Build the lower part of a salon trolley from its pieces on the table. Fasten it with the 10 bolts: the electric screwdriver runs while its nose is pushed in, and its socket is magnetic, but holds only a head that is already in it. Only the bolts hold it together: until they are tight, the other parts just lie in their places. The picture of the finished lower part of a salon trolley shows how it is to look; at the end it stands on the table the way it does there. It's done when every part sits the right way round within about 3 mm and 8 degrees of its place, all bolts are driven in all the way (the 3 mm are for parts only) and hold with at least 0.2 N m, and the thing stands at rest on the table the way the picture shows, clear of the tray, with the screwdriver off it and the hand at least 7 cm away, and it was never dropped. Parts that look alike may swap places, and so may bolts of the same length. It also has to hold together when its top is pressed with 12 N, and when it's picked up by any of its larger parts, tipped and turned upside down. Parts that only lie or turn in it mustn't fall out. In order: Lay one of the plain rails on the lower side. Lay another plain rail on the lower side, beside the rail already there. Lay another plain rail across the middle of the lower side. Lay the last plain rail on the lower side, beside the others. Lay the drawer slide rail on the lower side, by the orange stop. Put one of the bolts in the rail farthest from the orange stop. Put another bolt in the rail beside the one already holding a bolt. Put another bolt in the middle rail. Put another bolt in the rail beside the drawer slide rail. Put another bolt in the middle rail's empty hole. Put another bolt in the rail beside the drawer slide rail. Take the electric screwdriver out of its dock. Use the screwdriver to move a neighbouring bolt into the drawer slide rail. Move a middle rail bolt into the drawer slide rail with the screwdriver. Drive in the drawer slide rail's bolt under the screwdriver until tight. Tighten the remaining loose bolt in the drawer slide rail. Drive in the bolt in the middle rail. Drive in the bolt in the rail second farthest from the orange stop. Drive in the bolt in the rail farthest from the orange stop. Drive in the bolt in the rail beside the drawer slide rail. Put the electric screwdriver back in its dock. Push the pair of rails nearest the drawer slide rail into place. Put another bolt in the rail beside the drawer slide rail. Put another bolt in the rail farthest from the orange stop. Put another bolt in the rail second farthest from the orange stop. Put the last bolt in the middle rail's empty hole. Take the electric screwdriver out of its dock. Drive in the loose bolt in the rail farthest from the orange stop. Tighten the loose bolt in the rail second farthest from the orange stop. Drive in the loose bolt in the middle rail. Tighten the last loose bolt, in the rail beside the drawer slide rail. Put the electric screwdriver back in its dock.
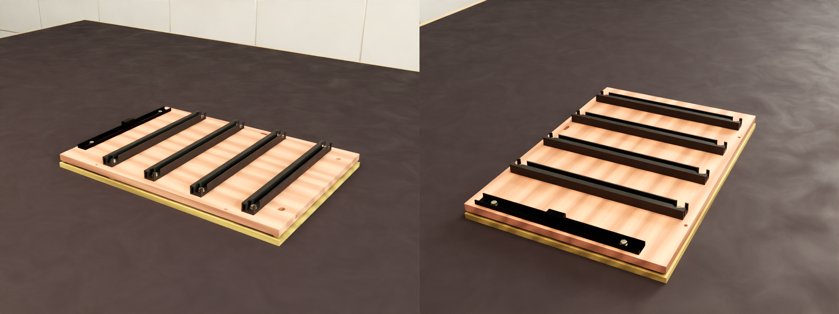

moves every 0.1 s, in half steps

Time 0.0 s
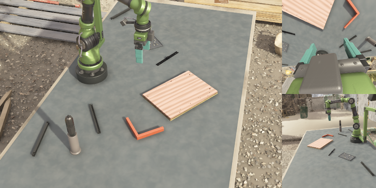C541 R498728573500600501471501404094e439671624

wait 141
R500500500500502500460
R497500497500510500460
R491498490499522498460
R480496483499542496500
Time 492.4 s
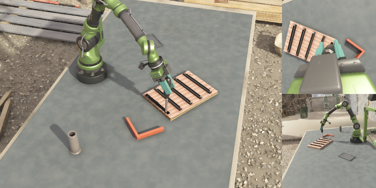C541 R528761553544588484464501407035e455677614

hold
hold
hold
hold
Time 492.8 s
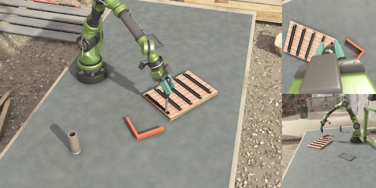C541 R528761553544588484464501407035e455677614

hold
hold
hold
hold
hold
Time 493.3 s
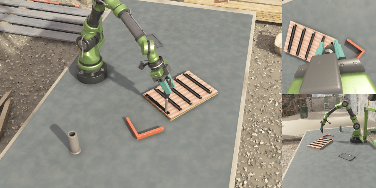C541 R528761553544588484464501407035e455677614

hold
hold
hold
hold
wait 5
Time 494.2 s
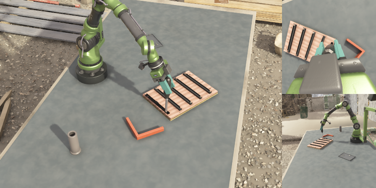C541 R528761553544588484464501407035e455677614

hold
hold
hold
hold
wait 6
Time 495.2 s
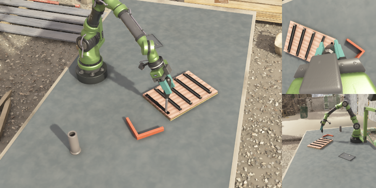C541 R528761553544588484464501407035e455677614

hold
hold
hold
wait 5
R500504500
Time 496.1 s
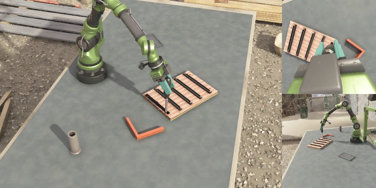C541 R528761553544588484464501407035e455677614

R500506500
R500510500
R500512500
R500512500
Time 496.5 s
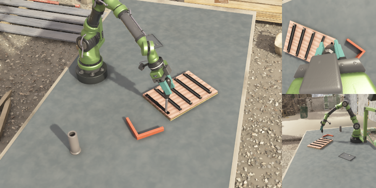C541 R528762553545588484464501407035e455677614

hold
R500510500
hold
hold
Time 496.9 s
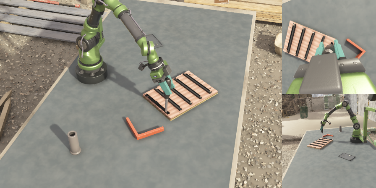C541 R528762553545588484464501407035e456677614

hold
hold
hold
hold
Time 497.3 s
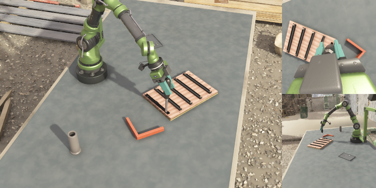C541 R528762553545588484464501407035e456677614

hold
hold
hold
hold
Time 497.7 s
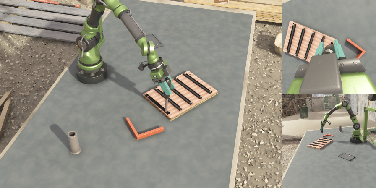C541 R528763553545588484464501407035e456677614

hold
R500506500
R500504500
R500500500
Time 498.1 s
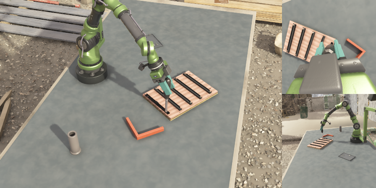C541 R528762553545588484464501407035e456677614

R500500500
R500500500
hold
hold
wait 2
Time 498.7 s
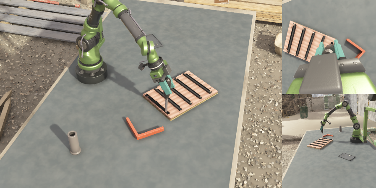C541 R528762553545588484464501407035e455677614

hold
hold
hold
hold
hold
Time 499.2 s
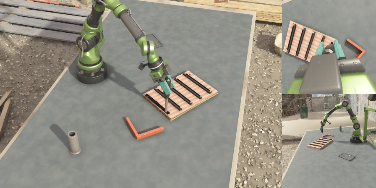C541 R528762553545588484464501407035e455677614

R500502500500498500500
R500500500500494500500
R500496500500492500500
R500490500
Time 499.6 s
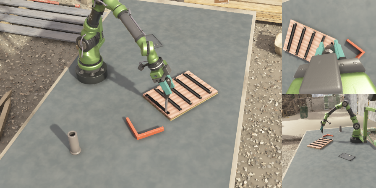C541 R528762553545588485467501405035e455677614

R500486500500498500500
hold
hold
hold
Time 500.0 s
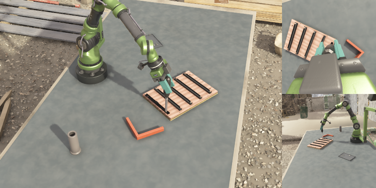C541 R528760553545588486468501405035e455677614

hold
hold
R500498500
hold
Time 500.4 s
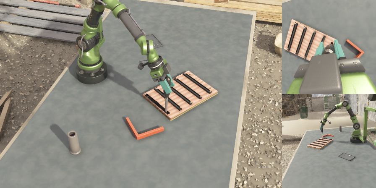C541 R528760553545588486468501405035e455677614

hold
R500498500
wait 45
R500494500
R501486502
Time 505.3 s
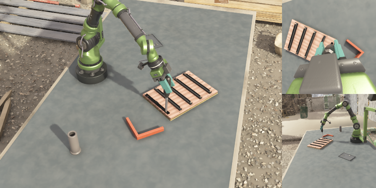C541 R528760553545588486468501405035e455676614

R502478512
R502478535
R503484558500502500500
R504494574
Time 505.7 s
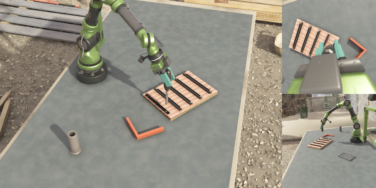C541 R529756562545588485467501405035e451674618

R503500583
R503500585501502502500
R505498584
R504496582502502499500
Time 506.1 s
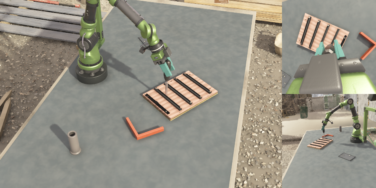C541 R529756580545588484466500406035e445672626

R503496585502502499500
R503498585
R506500582500502500500
R507502571
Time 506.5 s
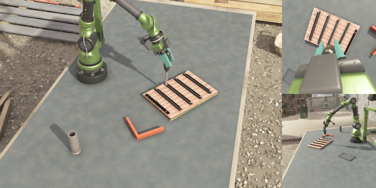C541 R530756597545588484465500406035e440670630

R504506555
R501510531
R501510510
R501506502
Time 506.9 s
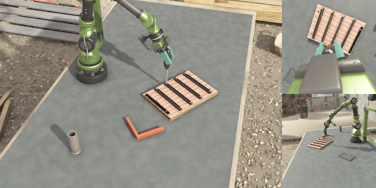C541 R531758603545588484465501406035e439670631

hold
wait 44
R500500500
R499502503
R499506503
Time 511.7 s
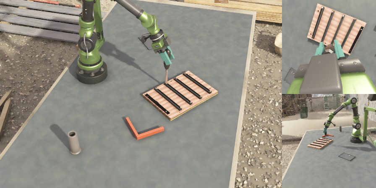C541 R531759603545588484465501406035e439670631

R501506502
R501506502
R499506503
R497504503
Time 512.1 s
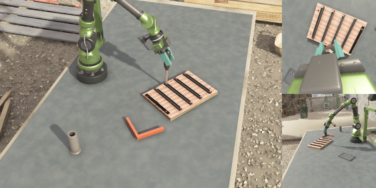C541 R531760604545588484465501406035e440670631

R497502503
R501502504
R503500503
R504498501
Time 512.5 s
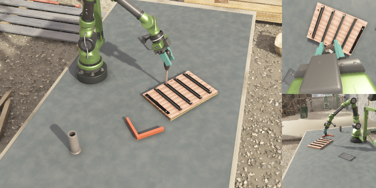C541 R531761604544588483465500406035e440670631

R504498499
R501498497
R499498496
R497498497
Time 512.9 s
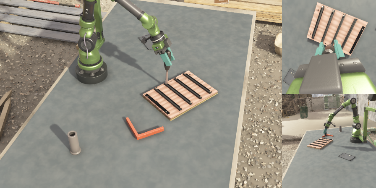C541 R531761603544588484465501406035e441670631

R496498499
R496500501
R499500503
hold
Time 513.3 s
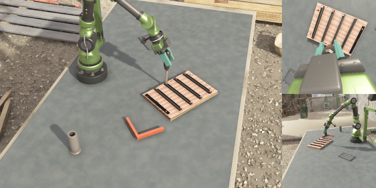C541 R531761604545588484465501406035e440670631

R501500504
R503500503
hold
R502500499
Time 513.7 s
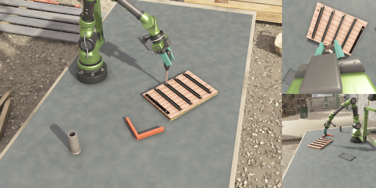C541 R531761604544588483465500406035e441670631

R500502500
hold
hold
hold
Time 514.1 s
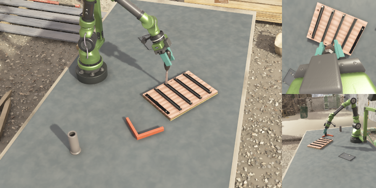C541 R531761604544588483465500406035e441670631

hold
hold
hold
hold
